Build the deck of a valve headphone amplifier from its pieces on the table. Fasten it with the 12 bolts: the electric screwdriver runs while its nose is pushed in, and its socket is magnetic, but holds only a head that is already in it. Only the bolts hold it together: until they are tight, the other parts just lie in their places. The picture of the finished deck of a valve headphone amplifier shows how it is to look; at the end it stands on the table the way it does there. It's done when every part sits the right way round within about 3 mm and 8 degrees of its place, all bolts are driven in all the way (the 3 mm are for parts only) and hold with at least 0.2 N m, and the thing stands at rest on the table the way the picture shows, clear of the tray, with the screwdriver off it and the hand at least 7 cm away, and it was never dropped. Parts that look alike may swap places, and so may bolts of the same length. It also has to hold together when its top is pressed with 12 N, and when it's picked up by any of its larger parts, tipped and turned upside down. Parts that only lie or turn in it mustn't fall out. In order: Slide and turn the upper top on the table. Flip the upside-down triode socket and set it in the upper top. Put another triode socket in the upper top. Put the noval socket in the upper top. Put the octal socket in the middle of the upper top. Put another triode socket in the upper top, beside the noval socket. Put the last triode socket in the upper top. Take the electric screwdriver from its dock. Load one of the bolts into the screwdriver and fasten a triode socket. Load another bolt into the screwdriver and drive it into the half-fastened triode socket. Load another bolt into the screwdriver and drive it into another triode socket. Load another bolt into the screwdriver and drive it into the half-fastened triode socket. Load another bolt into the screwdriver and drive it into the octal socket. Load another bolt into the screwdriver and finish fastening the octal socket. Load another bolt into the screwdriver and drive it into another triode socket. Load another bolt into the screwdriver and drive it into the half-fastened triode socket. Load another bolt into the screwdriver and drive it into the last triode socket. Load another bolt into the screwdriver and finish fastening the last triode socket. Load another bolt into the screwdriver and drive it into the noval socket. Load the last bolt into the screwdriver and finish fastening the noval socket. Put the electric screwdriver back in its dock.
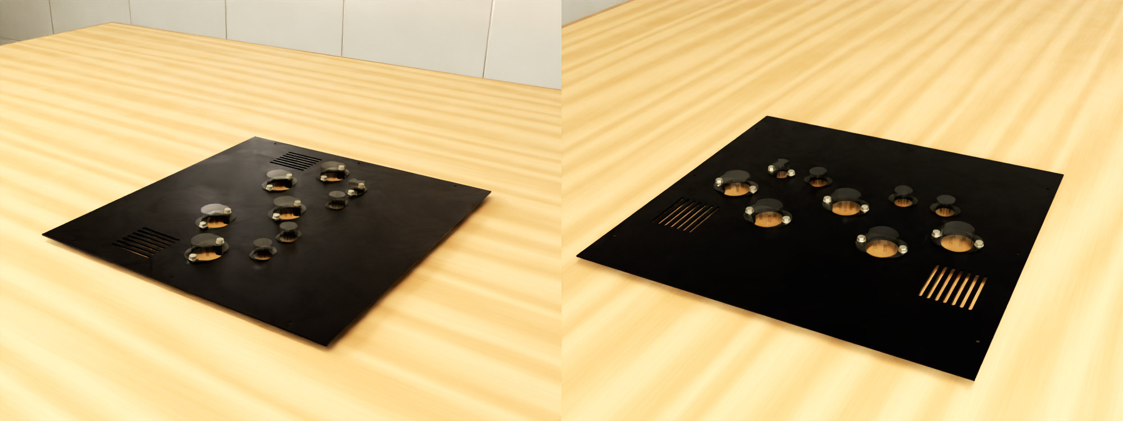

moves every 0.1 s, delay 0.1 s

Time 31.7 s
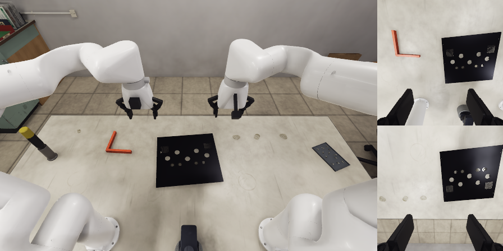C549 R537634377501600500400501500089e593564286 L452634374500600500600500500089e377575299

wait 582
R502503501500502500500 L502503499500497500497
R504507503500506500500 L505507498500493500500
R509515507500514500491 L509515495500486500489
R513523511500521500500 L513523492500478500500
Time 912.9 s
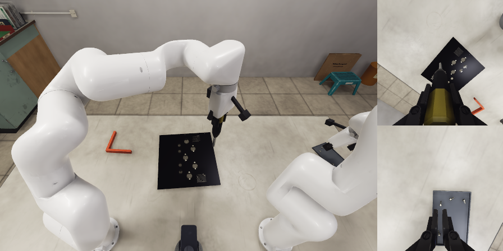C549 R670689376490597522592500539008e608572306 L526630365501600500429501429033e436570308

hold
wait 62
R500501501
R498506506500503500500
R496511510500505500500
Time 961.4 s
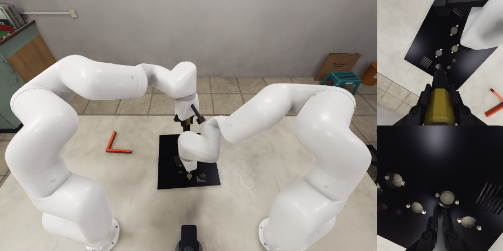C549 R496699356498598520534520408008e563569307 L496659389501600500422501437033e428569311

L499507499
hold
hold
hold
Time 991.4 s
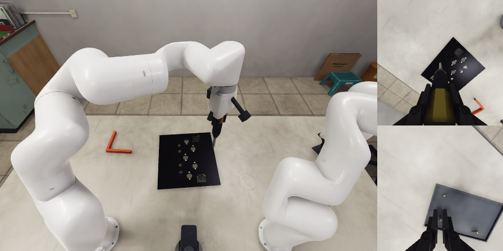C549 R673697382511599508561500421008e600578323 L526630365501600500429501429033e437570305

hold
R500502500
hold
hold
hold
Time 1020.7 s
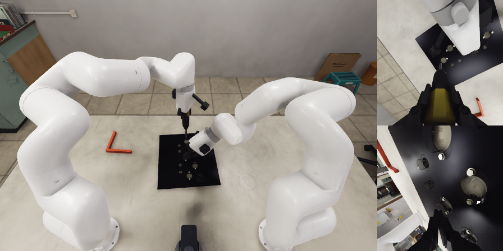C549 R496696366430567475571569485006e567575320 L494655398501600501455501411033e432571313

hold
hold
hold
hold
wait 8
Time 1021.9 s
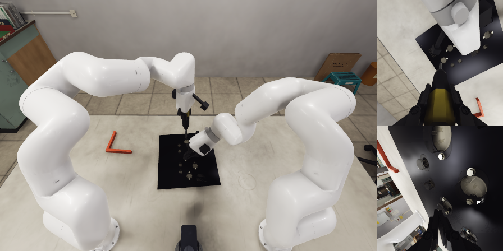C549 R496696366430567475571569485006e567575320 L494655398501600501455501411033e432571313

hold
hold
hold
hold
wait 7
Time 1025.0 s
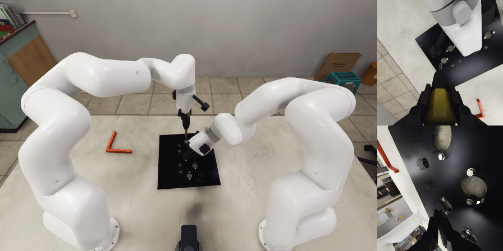C549 R496696366430567475571569485006e567575320 L495656398501600501455501411033e432571314

hold
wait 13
L500499500
L500501500
L500503500
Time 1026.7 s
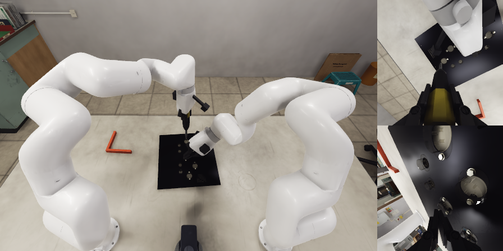C549 R496696366430567475571569485006e567575320 L495657398501600501455501411033e432572314

hold
hold
hold
hold
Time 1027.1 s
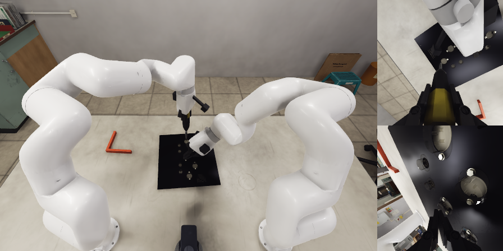C549 R496696366430567475571569485006e567575321 L495658398501600501455501411033e432572314

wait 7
L500500500
L500502500
L500504500
L500505500
L500506500
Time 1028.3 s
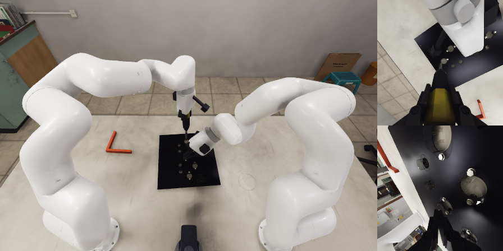C549 R496696366430567475571569485006e567575321 L495658398501600500455501411033e433572314

hold
L500506500
hold
L500506500
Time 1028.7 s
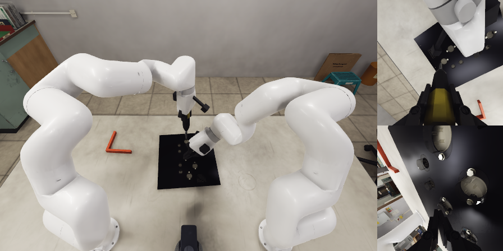C549 R496696366430567475571569485006e567575321 L495659398501600500455500411033e433572315

L499506499
hold
L499506499
L500507500
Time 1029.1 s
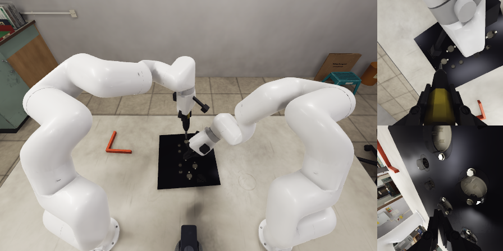C549 R496696366430567475571569485006e567575321 L495659398501600500455501411033e433572314

hold
hold
hold
L499507499
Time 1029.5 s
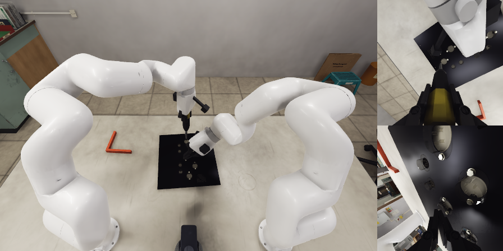C549 R496696366430567475571569485006e567575321 L495659398501600500455500411033e433572315

hold
hold
L500507500
hold
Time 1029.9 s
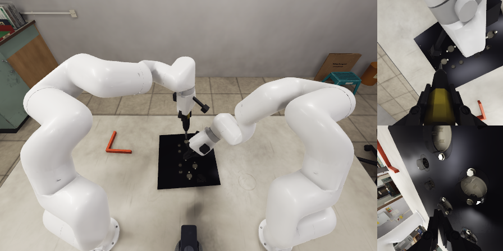C549 R496696366430567475571569485006e567575321 L495659398501600500455501411033e433572315

hold
hold
L499507499
hold
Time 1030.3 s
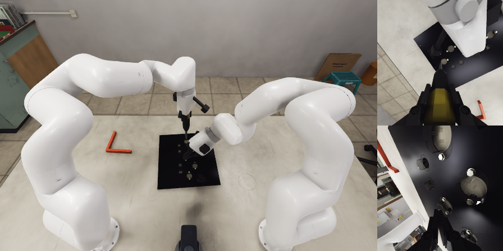C549 R496696366430567475571569485006e567575321 L495659398501600500455500411033e433572315

hold
L500507500
hold
hold
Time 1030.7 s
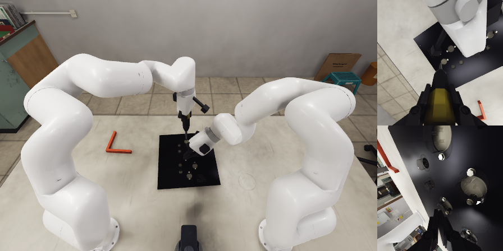C549 R496696366430567475571569485006e567575321 L495659398501600500455500411033e433572315

L499507499
hold
hold
hold
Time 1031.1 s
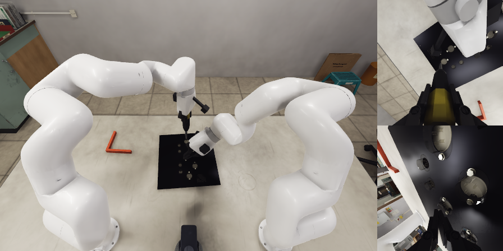C549 R496696366430567475571569485006e567575321 L495659398501600500455501411033e433572315

L500507500
hold
L500508499
hold
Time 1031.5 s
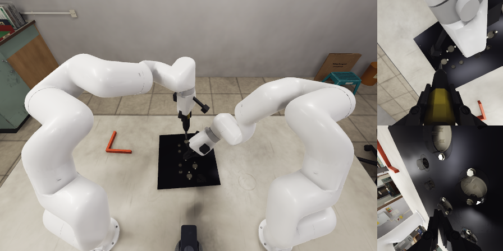C549 R496696366430567475571569485006e567575321 L495660398501600500455500411033e433572315

L499507499
hold
hold
L500507500
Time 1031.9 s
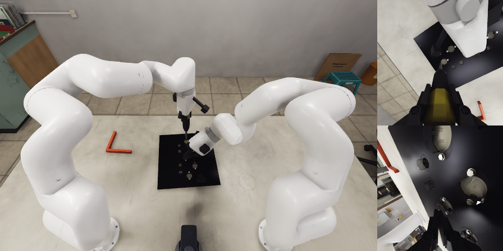C549 R496696366430567475571569485006e567575321 L495660398501600500456501410033e433572315

hold
hold
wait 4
Le505499496
hold
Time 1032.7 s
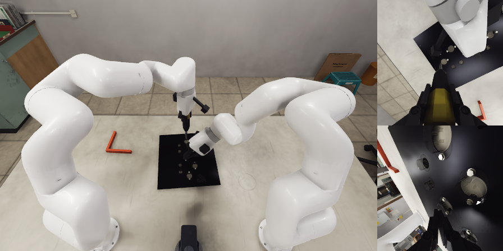C549 R496696366430567475571569485006e567575321 L495660398501600500455500411033e433572315

L500505499
L499501499
L499497500
L499495500
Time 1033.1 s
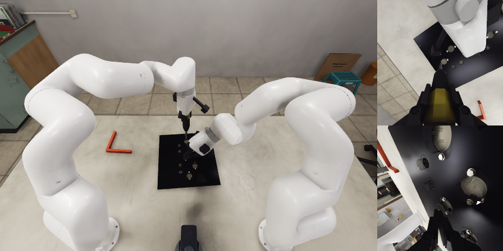C549 R496696366430567475571569485006e567575321 L495659398501600500455501411033e434572314

L500496500
hold
hold
hold
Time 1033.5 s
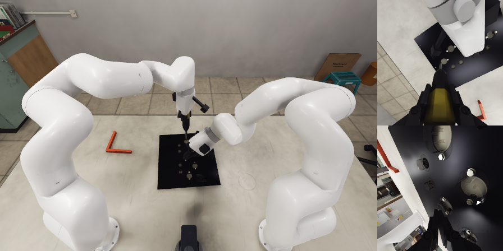C549 R495696366430567475571569485006e567575321 L495659398501600501455501411033e434572313

hold
hold
hold
hold
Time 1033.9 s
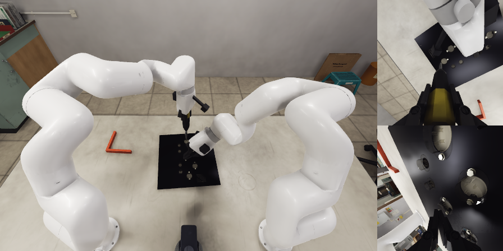C549 R495696366430567475571569485006e567575321 L495658398501600501455501411033e434572313

hold
hold
hold
hold
hold
hold
hold
hold
hold
hold
hold
hold
hold
R500505499
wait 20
R500501499 L500494500
R500494498 L500488500
R504488498500500499500 L503483498
R510484499502499499500 L506484495500501500500
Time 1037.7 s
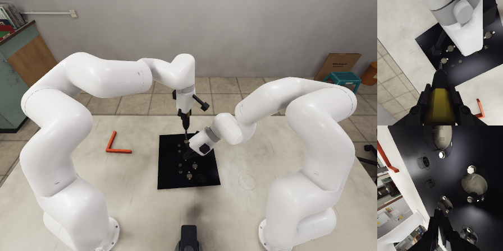C549 R496694365430567475571569485006e567574320 L495655398501600501455501411033e434571313

R526483501504498499500 L511486488500503500500
R541484500505497498500 L514486482500504500500
R552485501506497496500 L517485479500505500500
R555489499506496496500 L518487479500505500500
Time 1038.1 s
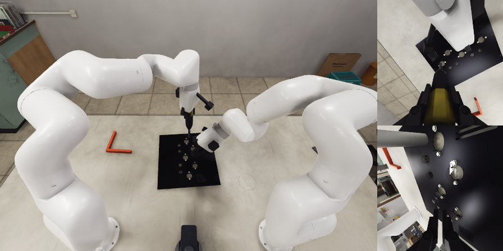C549 R508688366432570477573568491007e571569312 L499650393501600501451501413033e433570310

R558494498506496496500 L518488481500505500500
R560497497507496495500 L518487483500505500500
R558499495506496495500 L516486486500505500500
R558501496506497495500 L515487486500506500500
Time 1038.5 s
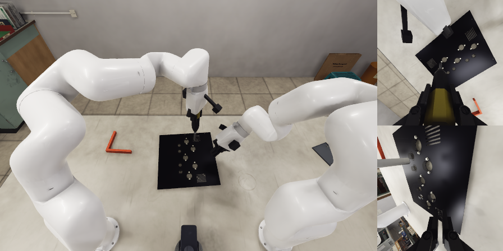C549 R531685364438576481578563502007e577565302 L507645385501600501445501416033e434569307

R558502497506497495500 L515487486500506500500
R558502498506496494500 L513487487500505500500
R557503499506497494500 L514488486500505500500
R554505499505497494500 L515488484500506500500
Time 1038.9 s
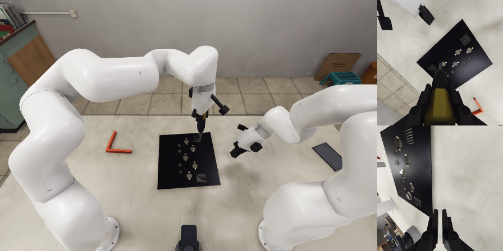C549 R554686363444582485581557510007e581564295 L512640380501600501439501421033e435569306

R556506499505497494500 L517487482500506500500
R558504500506497494500 L519484482500505500500
R558502499506497494500 L520483481500505500500
R559502498506497494500 L521484478500505500500
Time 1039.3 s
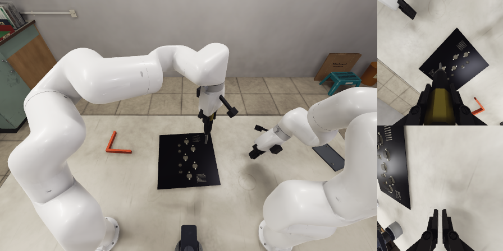C549 R577688363451587490585550518007e583564293 L520635373502600500433501426033e436569305

R558502498506497494500 L517486482500504500500
R558501499506497494500 L514489486
R557500500506497493500 L508494493
R557500497506498493500 L504497496
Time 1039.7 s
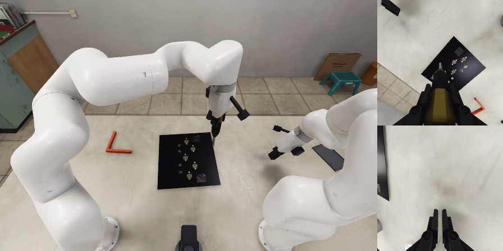C549 R601688362459591496588541526007e586564294 L526630366501600500429501429033e438569304

R554498495506497493500
R559495496506498493500
R558495497506497493500
R558496497506498492500
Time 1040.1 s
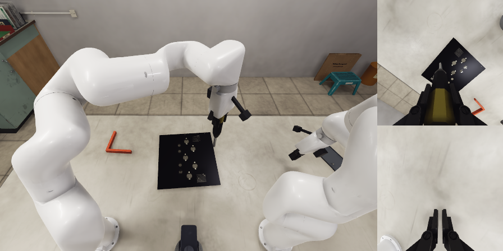C549 R625687361467594503590530532007e589564295 L527630365502600500429501429033e438570304

R556497498506497492500
R557497498506498492500
R557498497506498492500
R558499496506498491500
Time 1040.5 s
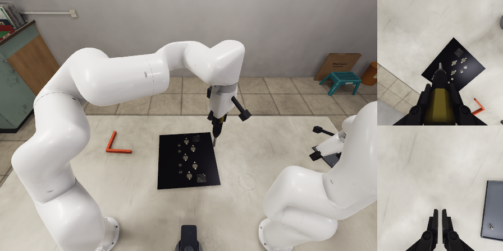C549 R648686360477597511591518537007e593566299 L527630365502600500429501429033e438569304

R555501495505497492500
R553501496505498492500
R545504497504498493500
R531509498502499494500
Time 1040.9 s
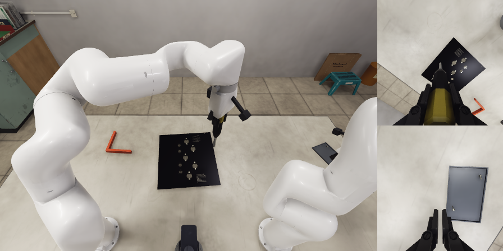C549 R671686358487598517591505541007e599568305 L527630365502600500429501429033e438569304

R515509500501499497500
hold
hold
hold
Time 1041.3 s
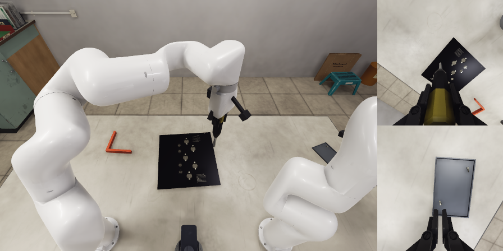C549 R677688358491598518591501542007e603571308 L527630365501600500429501429033e438570304

hold
hold
hold
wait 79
R500500500500500500503
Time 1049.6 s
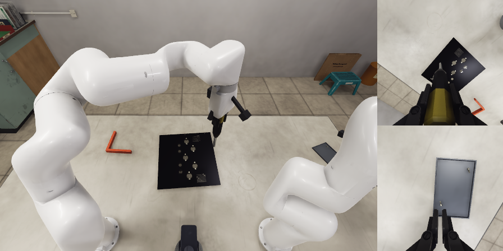C549 R676688358491598518591501542007e603571308 L527630365501600500429501429033e438570304

R499505504500500500503
R496511510500499500493
R494516513500498500500
R495516512
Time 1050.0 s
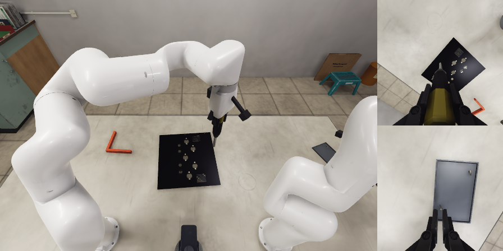C549 R675691360490598518590501543004e603572310 L527630365501600500429501429033e438569304

R498515507
R498513505
R500507502
R501503500
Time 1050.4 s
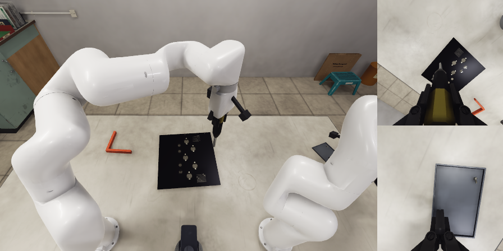C549 R674697363491598518590501543000e605574313 L527630365501600500429501429033e438569304

hold
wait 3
R500501500
R500502501
R500504501
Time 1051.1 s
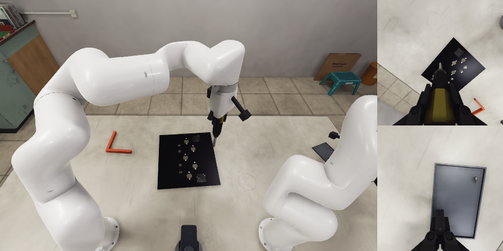C549 R674697363491598518590500543000e606574314 L527630365501600500429501429033e438570304

R500503501
hold
hold
hold
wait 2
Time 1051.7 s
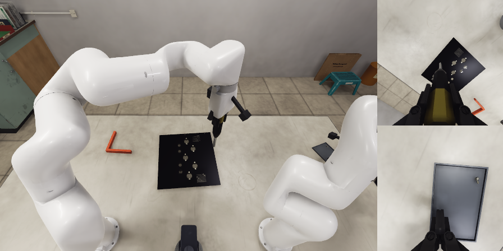C549 R674699363491598518590500543000e606575315 L527630365501600500429501429033e438570304

R501500498
R504500492
R506500488
R505500490
hold
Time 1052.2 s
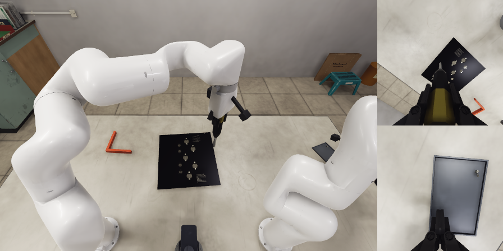C549 R676699360491598518590500543000e607575314 L527630365501600500429501429033e438570304

hold
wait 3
R500497500
R500493499500500500497
R502485496498500499507
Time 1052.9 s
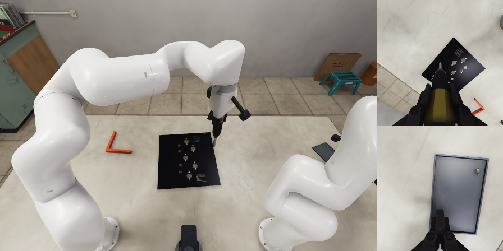C549 R676698360491598518590500543000e607575313 L527630365501600500429501429033e438569304

R504480491496500498509
R505479490496500498500
R505482490496500499500
R502489494497499499500
